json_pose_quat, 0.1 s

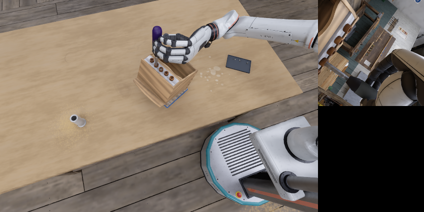R 613 552 335, 51 86 -2, -86 51 -3, 30, tips 21 38 176, 30 89 178, 5 89 177, -18 88 173, -39 88 155. Base. Camera 198 706 838, 32 -14 -94, -32 -95 3
{"arm": {"position": [0.613, 0.552, 0.335], "rotation": [0.614, -0.365, 0.613, 0.338], "gripper": 0.030, "thumb": [0.021, 0.038, 0.176], "index": [0.030, 0.089, 0.178], "middle": [0.005, 0.089, 0.177], "ring": [-0.018, 0.088, 0.173], "little": [-0.039, 0.088, 0.155]}, "base": [0.000, 0.000, 0.000]}

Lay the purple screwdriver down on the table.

{"arm": {"position": [0.613, 0.552, 0.331], "rotation": [0.612, -0.366, 0.615, 0.336], "gripper": 0.015, "thumb": [0.023, 0.065, 0.168], "index": [0.029, 0.075, 0.174], "middle": [0.006, 0.082, 0.175], "ring": [-0.018, 0.084, 0.172]}}
